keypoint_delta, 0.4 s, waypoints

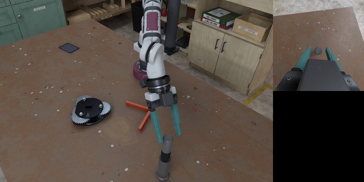R 96 533 431, 22 87 -45, -90 0 -44, 52. Camera 758, 0 65 76, 100 0 0

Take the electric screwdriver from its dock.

R500558497500501500500501501
